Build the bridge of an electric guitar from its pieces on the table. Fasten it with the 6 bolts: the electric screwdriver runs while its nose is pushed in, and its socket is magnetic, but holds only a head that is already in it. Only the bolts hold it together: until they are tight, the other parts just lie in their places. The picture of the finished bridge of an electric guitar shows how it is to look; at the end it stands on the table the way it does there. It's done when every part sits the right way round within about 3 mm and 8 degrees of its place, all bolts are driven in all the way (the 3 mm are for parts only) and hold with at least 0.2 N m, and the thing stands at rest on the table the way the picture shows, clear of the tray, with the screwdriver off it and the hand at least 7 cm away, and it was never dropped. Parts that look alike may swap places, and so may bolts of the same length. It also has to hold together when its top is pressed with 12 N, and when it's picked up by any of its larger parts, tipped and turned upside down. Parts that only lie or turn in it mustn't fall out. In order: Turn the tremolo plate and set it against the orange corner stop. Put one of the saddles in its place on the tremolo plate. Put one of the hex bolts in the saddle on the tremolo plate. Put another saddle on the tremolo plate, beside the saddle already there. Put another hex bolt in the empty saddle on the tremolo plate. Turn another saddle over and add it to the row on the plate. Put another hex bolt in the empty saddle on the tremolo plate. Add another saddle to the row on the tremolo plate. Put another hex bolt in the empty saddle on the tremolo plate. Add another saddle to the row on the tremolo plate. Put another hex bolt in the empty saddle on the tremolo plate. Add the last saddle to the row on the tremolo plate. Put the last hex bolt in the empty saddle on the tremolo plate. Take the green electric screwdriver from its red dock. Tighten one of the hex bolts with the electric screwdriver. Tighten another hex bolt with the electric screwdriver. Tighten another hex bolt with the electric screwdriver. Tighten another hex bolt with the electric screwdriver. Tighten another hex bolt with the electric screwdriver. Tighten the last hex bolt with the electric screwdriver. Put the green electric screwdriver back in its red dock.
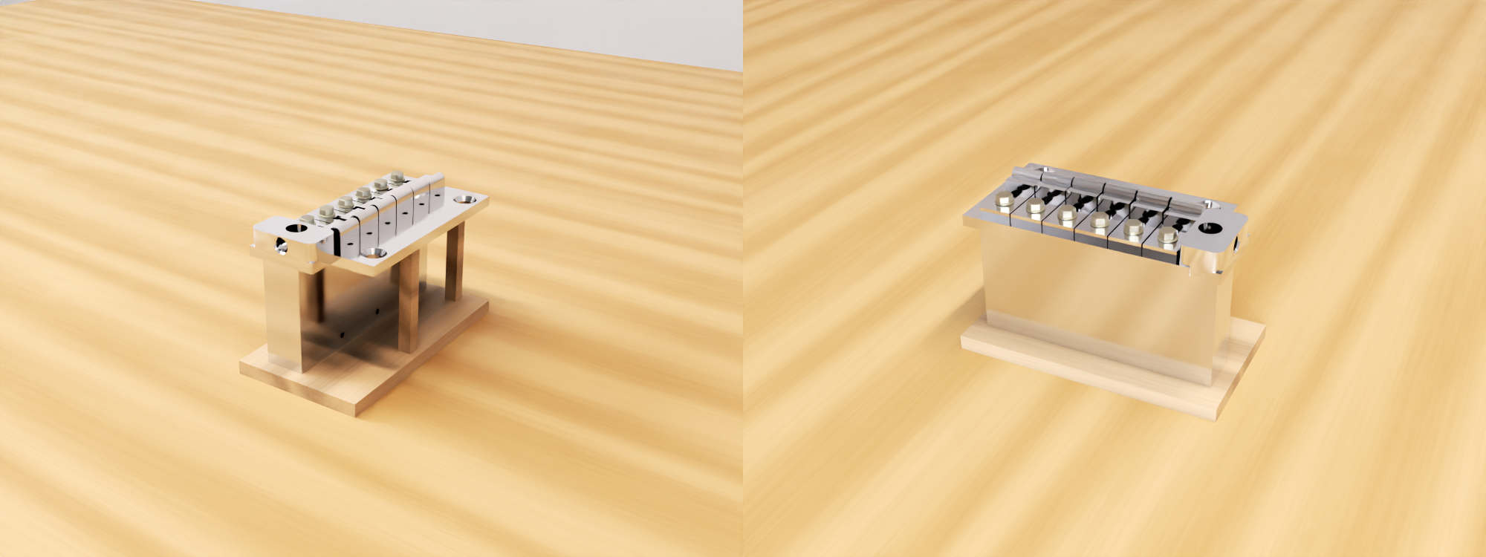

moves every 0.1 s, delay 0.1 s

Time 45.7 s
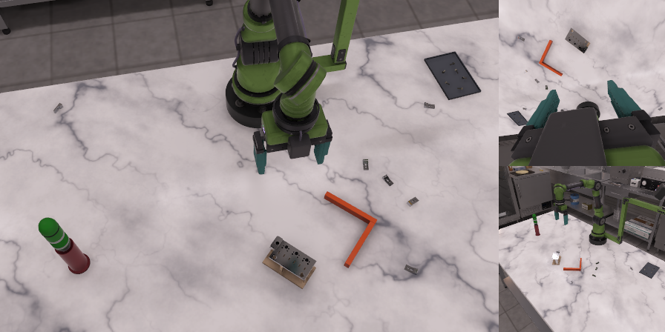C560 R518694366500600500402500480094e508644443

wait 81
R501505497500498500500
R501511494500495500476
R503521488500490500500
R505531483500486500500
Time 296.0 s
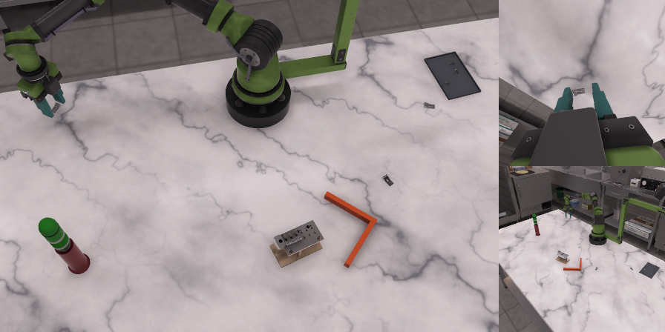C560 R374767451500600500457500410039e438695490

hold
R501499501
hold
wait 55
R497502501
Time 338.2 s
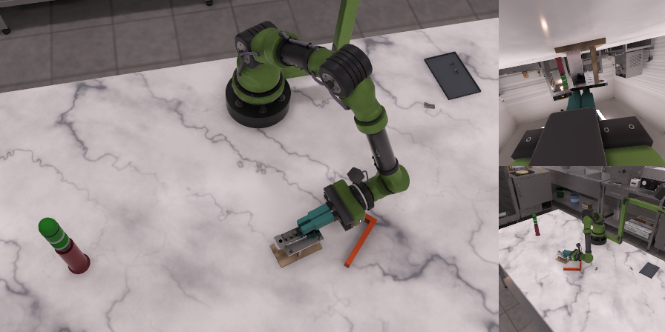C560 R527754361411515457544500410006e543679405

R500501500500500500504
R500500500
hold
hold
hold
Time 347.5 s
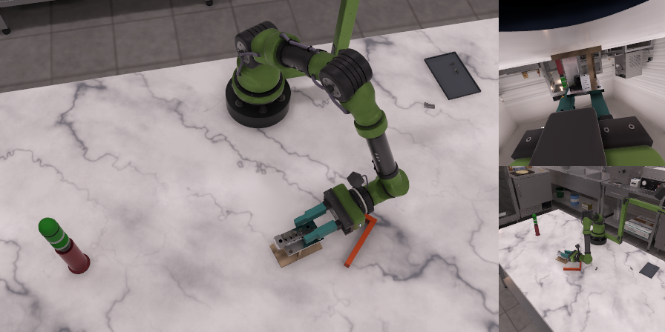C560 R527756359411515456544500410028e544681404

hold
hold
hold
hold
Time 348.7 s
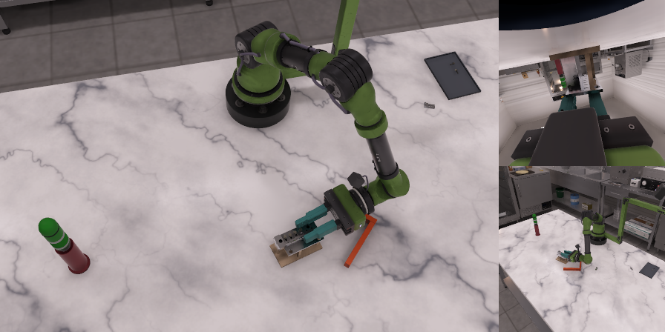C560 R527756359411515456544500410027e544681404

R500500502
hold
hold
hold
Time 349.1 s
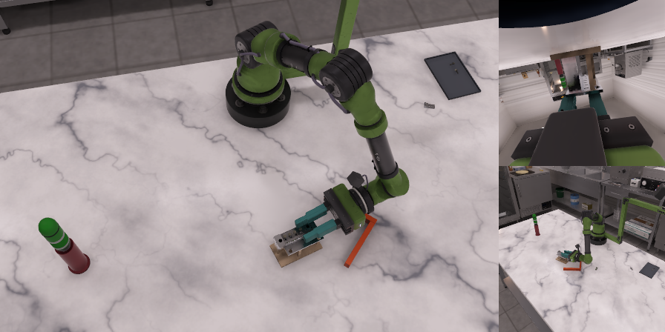C560 R527756359411515456544500410027e544681404

hold
R500500502500501500514
R500500502500501500506
hold
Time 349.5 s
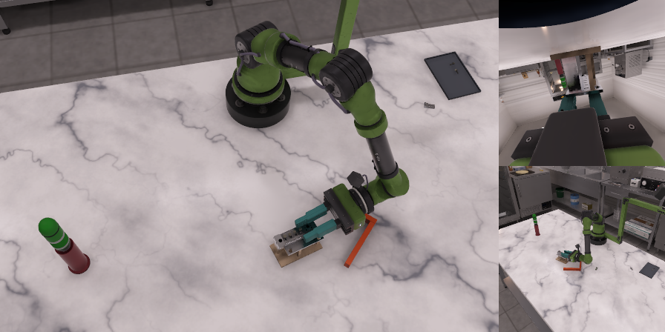C560 R527756359411515456544500410027e544681404

hold
hold
R500498500
R501496500
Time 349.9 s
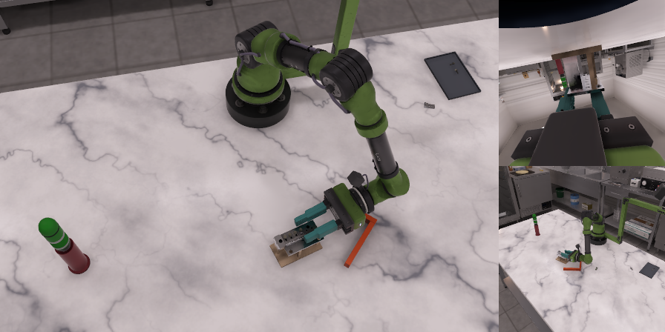C560 R527756360411515457544500410033e544681405

R503494501
R505493503500500500506
R509493505
R512493506
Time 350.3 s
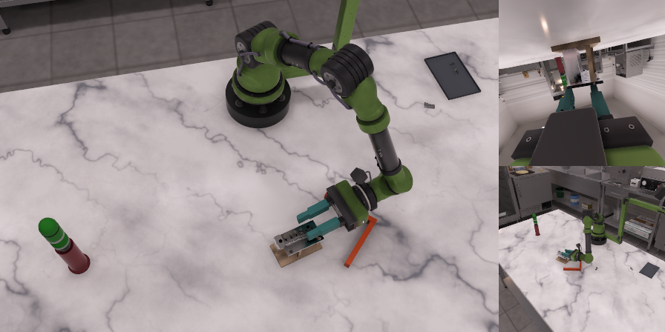C560 R529753361411515457544500410033e544679406

R515494507
R515496507
R512497506e504500503
R507498503
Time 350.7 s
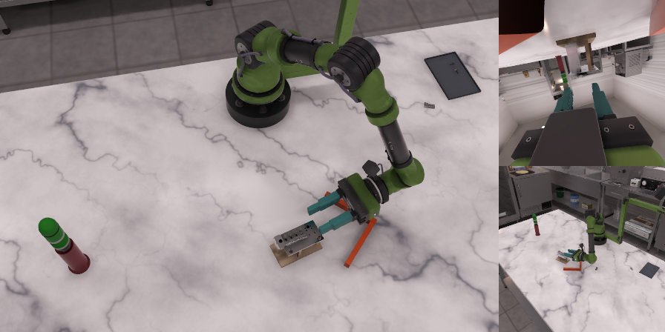C560 R535751364411515457544500410039e547678409

hold
hold
R500500500
hold
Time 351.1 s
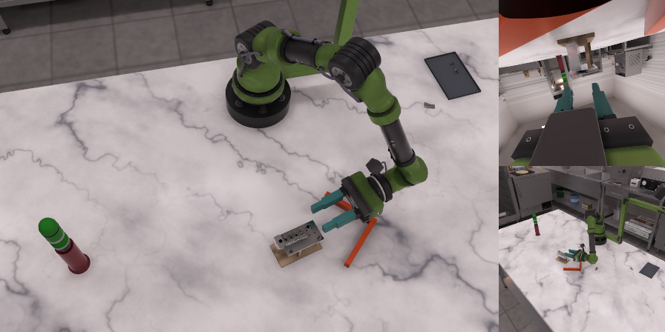C560 R536751364411515457544500410039e548678409

hold
hold
hold
hold
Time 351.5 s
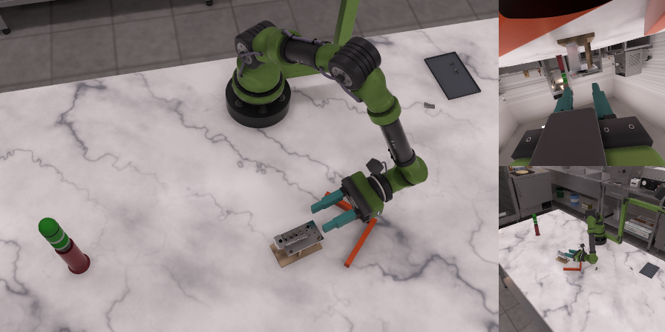C560 R536751364411515457544500410039e548678409

hold
hold
hold
hold
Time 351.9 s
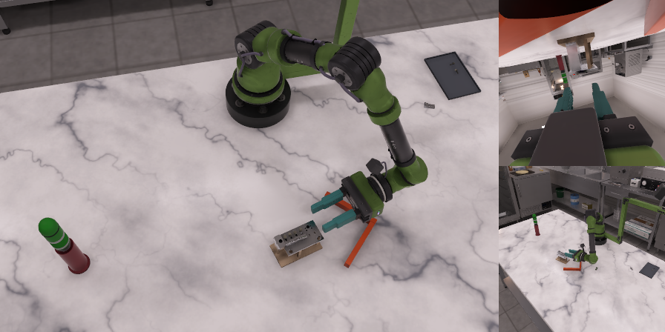C560 R536751364411515457544500410039e548678409

hold
hold
hold
hold
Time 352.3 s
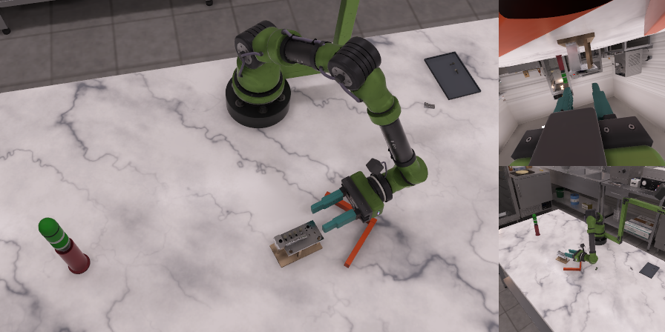C560 R536751364411515457544500410039e548678409

hold
hold
hold
hold
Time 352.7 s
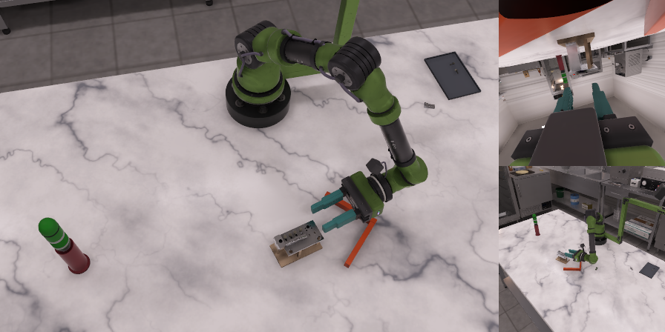C560 R536751364411515457544500410039e548678409

hold
hold
hold
hold
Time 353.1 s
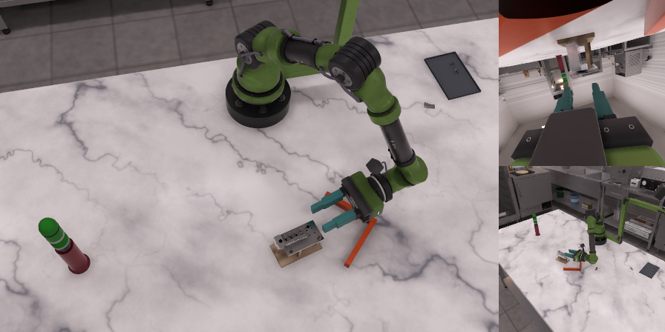C560 R536751364411515457544500410039e548678409

hold
hold
hold
hold
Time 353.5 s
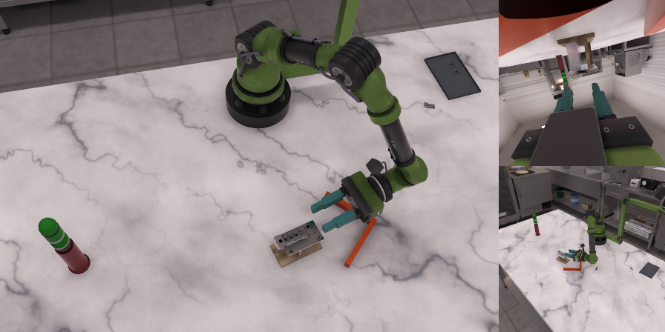C560 R536751364411515457544500410039e548678409

hold
hold
hold
hold
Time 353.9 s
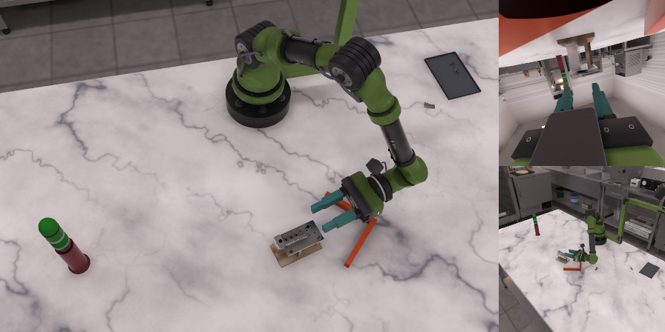C560 R536751364411515457544500410039e548678409

hold
hold
hold
hold
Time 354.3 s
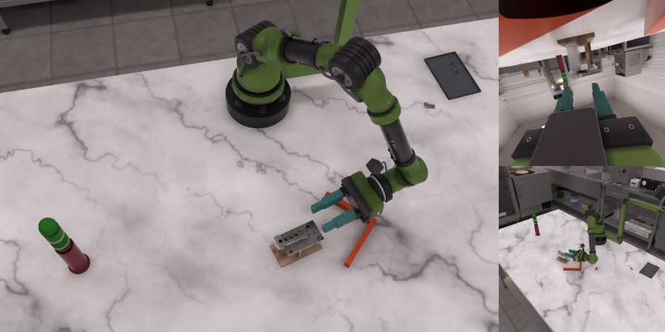C560 R536751364411515457544500410039e548678409

hold
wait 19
R498501499
R494502497
R489503495
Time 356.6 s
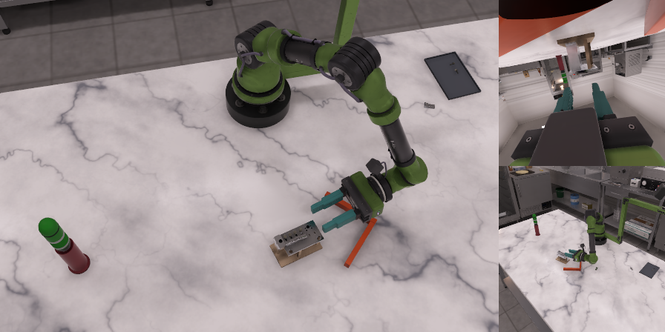C560 R536751364411515457544500410039e548678409

R484504493
R483506492
R487507494
R492507496
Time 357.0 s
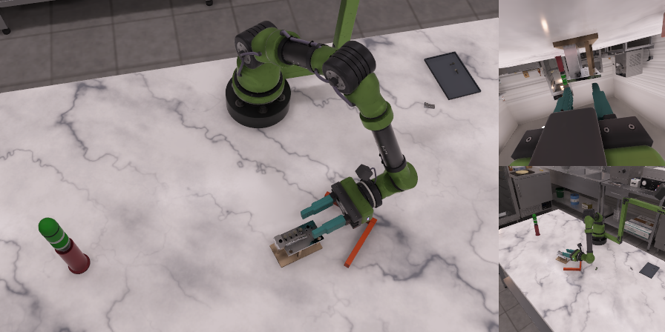C560 R530753361411515457544500410039e545679407

R496506497
R498505498
R499504499
R500503500
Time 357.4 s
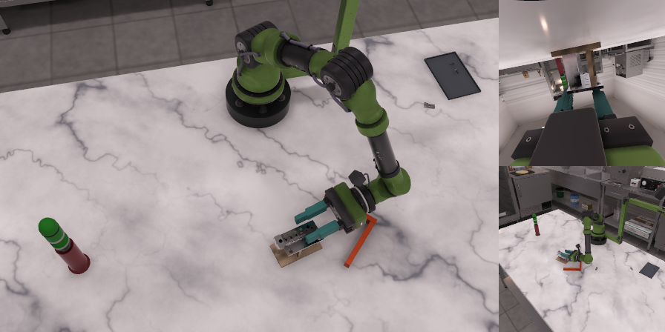C560 R527755360411515457544500410039e544680405

hold
hold
R500500500500500500461
hold
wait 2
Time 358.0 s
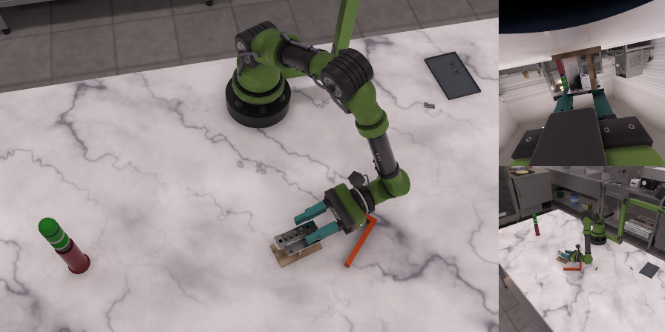C560 R527756360411515457544500410039e544681405

hold
hold
hold
hold
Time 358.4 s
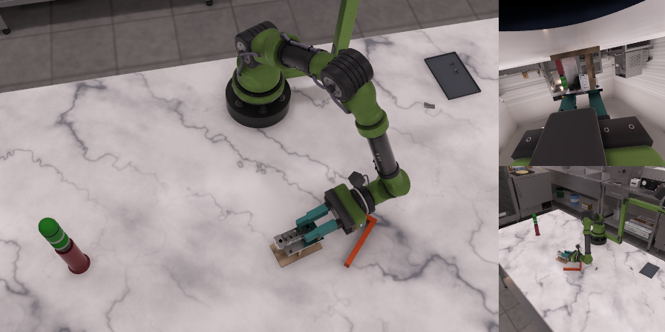C560 R528756359411515456544500410027e544681405

hold
hold
hold
hold
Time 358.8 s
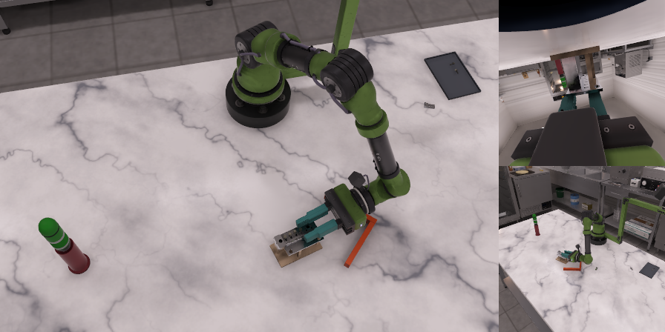C560 R528756359411515456544500410027e544681405

hold
R499500502
R499500503
hold
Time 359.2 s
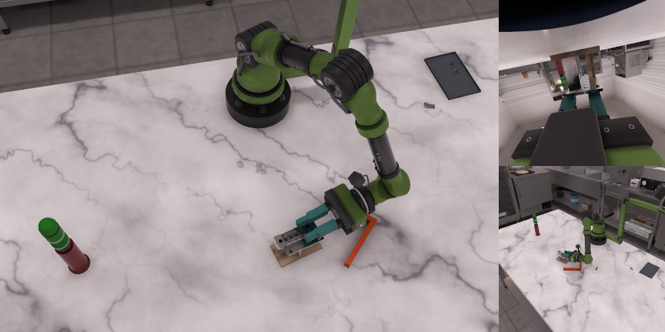C560 R528756359411515456544500410027e544681405

hold
R499500502
hold
hold
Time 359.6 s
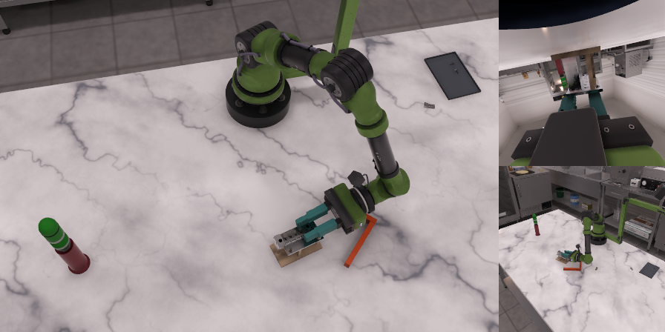C560 R527756360411515456544499410027e544681405

hold
hold
hold
R498501502
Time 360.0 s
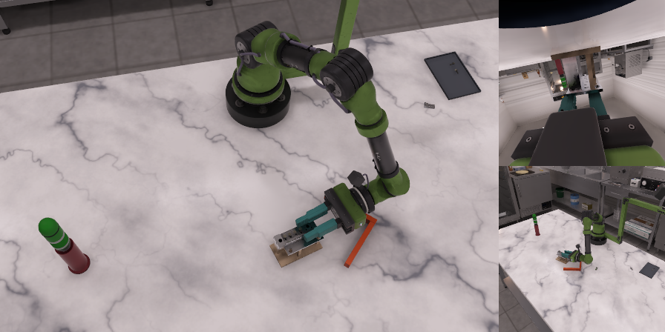C560 R527756360411515456544499410027e544681405

hold
hold
hold
hold
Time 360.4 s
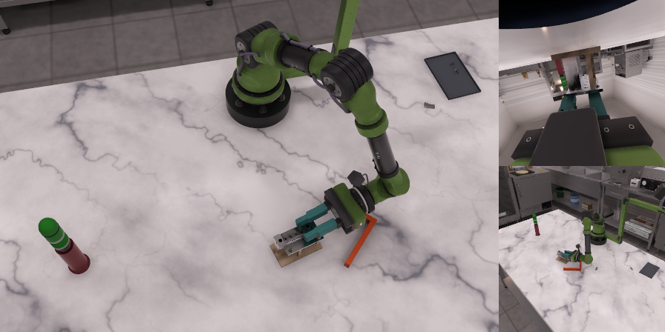C560 R527756360411515456544499410027e544681405

hold
R498501502501501500515
R498501502501501500506
hold
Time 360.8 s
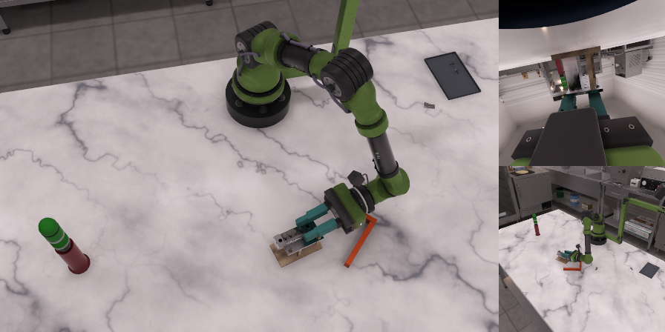C560 R527756360411515456544499410027e544681405

hold
R499500501
hold
hold
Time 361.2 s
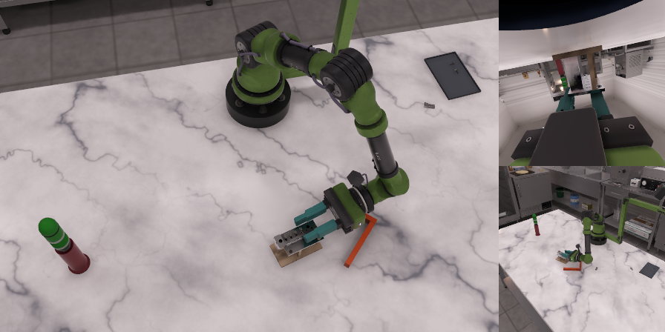C560 R527756360411515457544500410033e544681405

R500499501
R500497501
R502495502
R504493503500500500506
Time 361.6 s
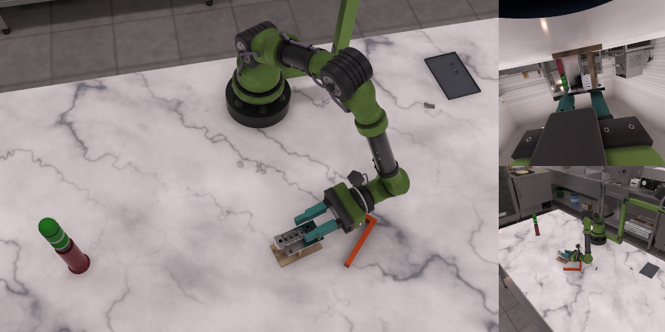C560 R527756360411515457544500410033e544680405

R508493504
R511493505
R514494507e505498505
R515494507
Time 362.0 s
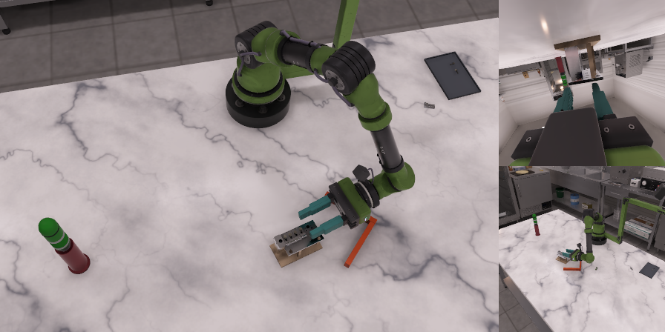C560 R530753361411515457544500410039e545678407

R513496505
R509497504
hold
R502499500
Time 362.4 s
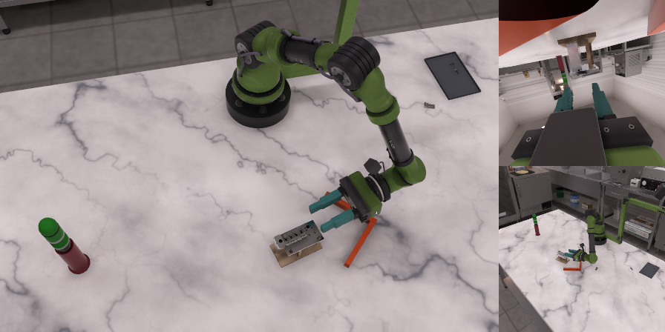C560 R536751364411515457544500410039e547678409

hold
R500500500
hold
hold
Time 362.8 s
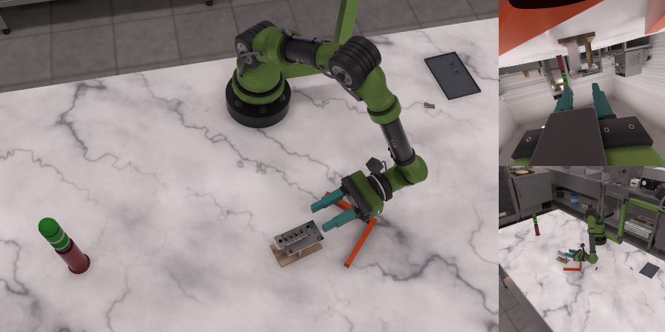C560 R536751364411515457544500410039e548678410

hold
hold
hold
hold
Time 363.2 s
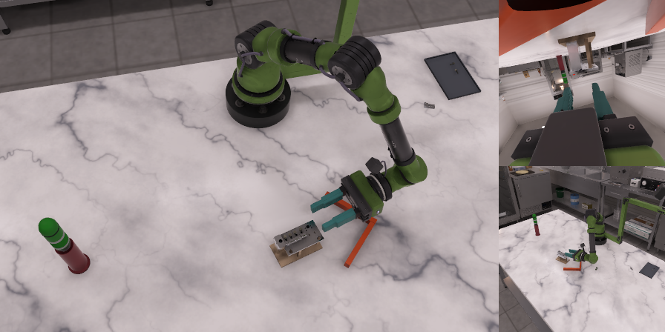C560 R536751364411515457544500410039e548678410

hold
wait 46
R502500503501502499500
R504501508502504497500
R507501517503509493500
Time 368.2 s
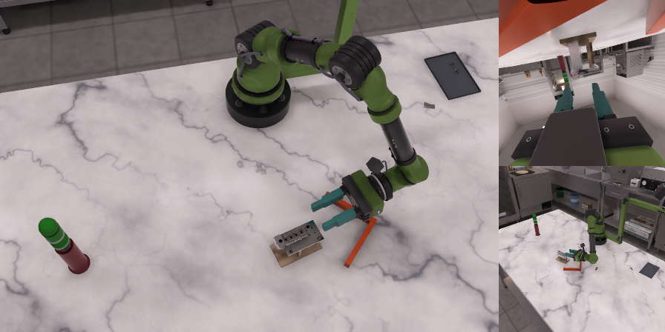C560 R537751365410517459542500409039e548678410

R511501527503514490500
R516502534504518487500e493495499
R519503539504521484500
R521503541502524482500
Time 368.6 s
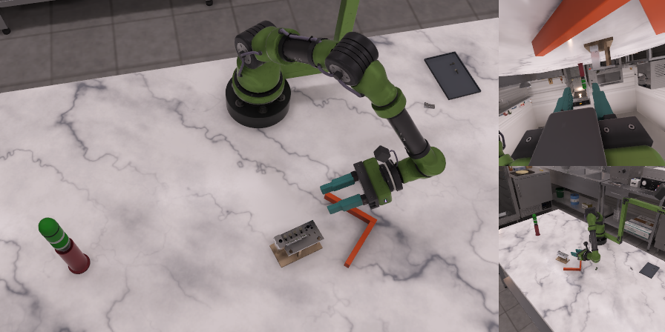C560 R542751378408533480521500402039e546676410

R523503542501525481500
R525503542499524481500
R528504541498524481500e478496490
R529505539496525482500
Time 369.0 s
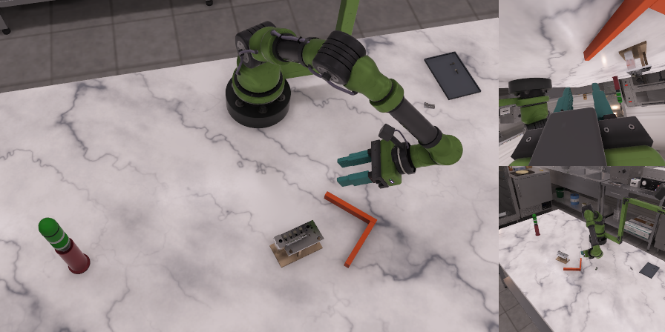C560 R552753396419558511486500401039e540673408

R530505537494525482500
R532505535493525482500
R533505534492525483500
R534505532490525484500e485492501
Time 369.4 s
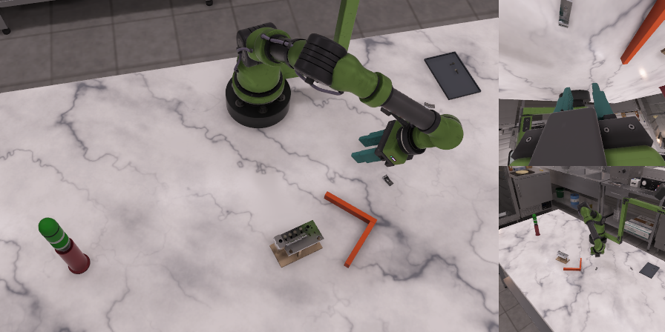C560 R565755412446578530451500413039e531671405

R535506530488524485500
R536507528487524486500
R536509526486525487500
R537509523485525488500
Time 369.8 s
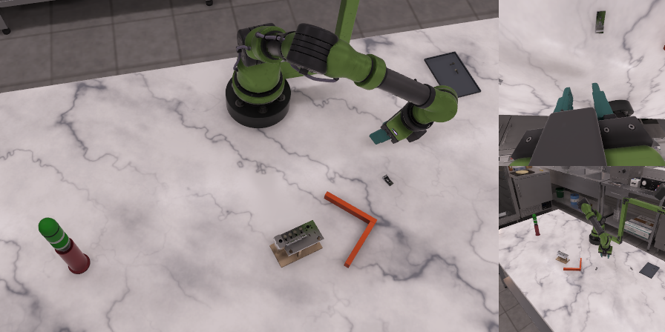C560 R580757425475592529424499435039e527667407

R538509521484525490500e514489519
R538509520483524492500
R538510519482524493500
R537511519482524494500
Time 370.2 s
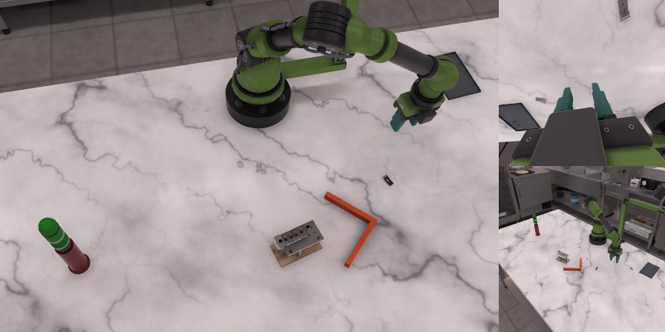C560 R596761434495599511406498467039e533662416

R536511519481524495500
R534509518482522497500
R530508516484520499500e537513529
R523506511488515500500
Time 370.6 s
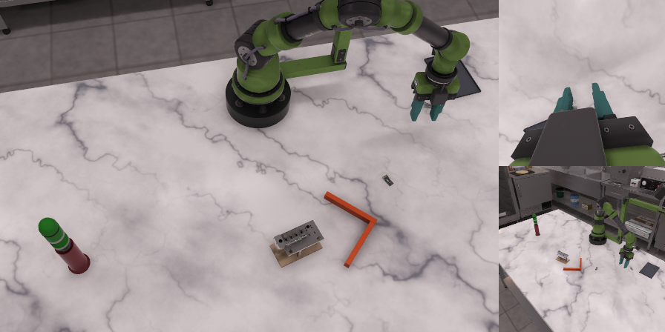C560 R611765443499599485400499501039e549662431

R515504507492510500500
R508502504495505500500
R503501502498502500500
hold
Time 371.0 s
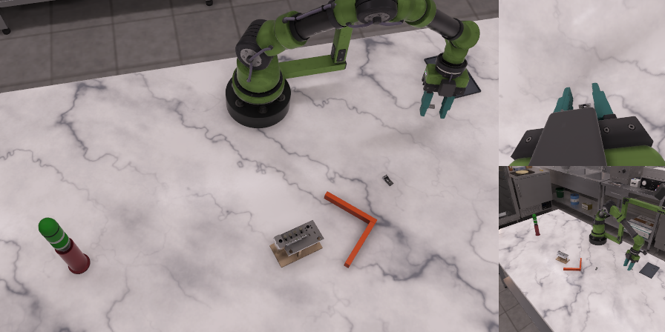C560 R617767446496597474401499515039e559667439

hold
hold
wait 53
R500500502502500499500
R501500505505500499500
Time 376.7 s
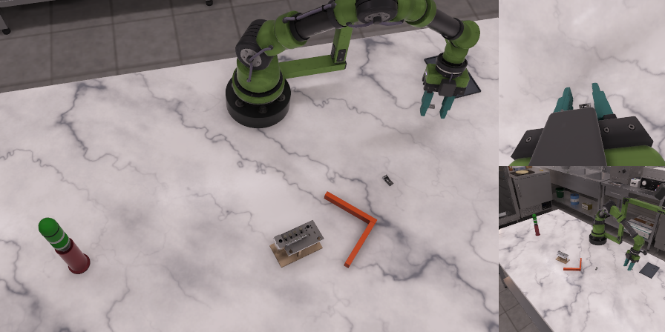C560 R617767446496597475401500515039e559667439

R503502509509500499500
R504505514512500498500
R503508515513501498500
R502510515512501498500
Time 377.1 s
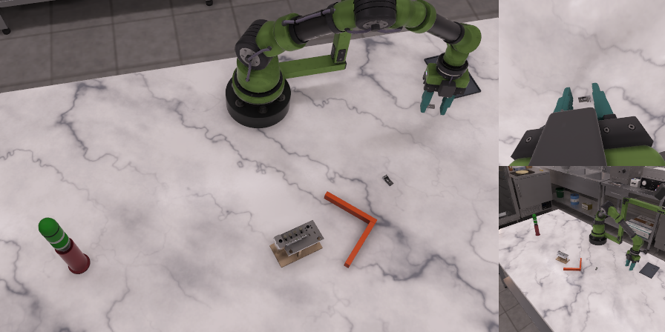C560 R618768450498599489401500515039e558668435

R502510511509500498500
R501510505505500499500
R501507501
R500505500
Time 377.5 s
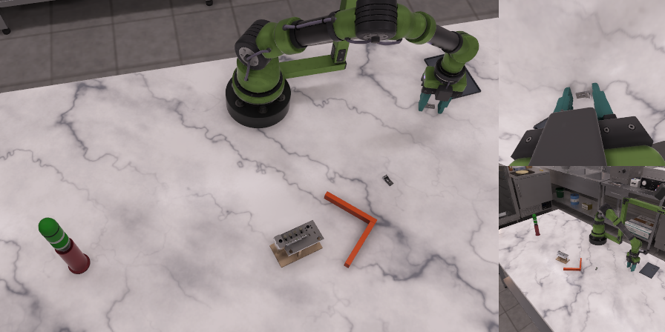C560 R618773454500600500401500516039e559671431

hold
hold
R500500500500500500461
hold
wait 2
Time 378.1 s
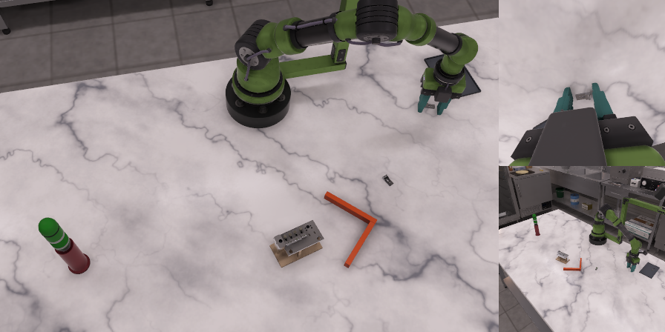C560 R618774454500600500401500516039e559672430

hold
hold
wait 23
R500499500
R500497500
